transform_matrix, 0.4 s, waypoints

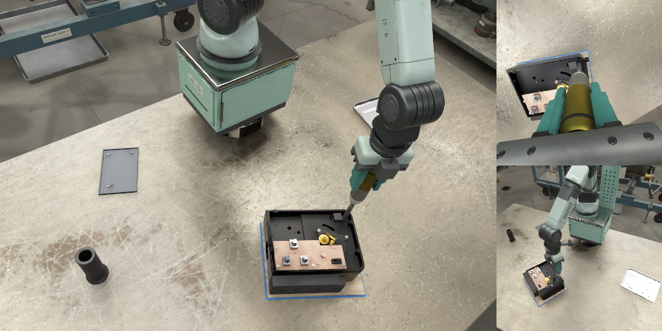R 474 -6 220, -1 3 -100, 52 85 2, 34. Camera 662 -489 829, -46 40 -80, 57 82 8
matrix: -0.855 0.519 -0.007 0.474 0.519 0.855 0.025 -0.006 0.019 0.018 -1.000 0.220; gripper: 0.034

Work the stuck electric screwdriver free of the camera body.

matrix: -0.855 0.519 -0.005 0.475 0.519 0.855 0.013 -0.007 0.011 0.008 -1.000 0.221; gripper: 0.024
